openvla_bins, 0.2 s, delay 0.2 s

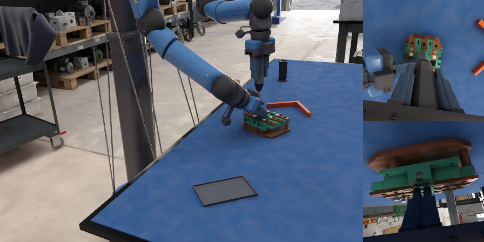R 285 -25 1286, 69 35 64, -57 -28 77, 4. L 270 -163 1277, 6 92 39, 85 -25 46, 31. Base. Camera 559, -6 -92 -39

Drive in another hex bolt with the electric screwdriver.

128 128 128 128 128 128 19 128 128 128 128 128 128 1 128 128 128
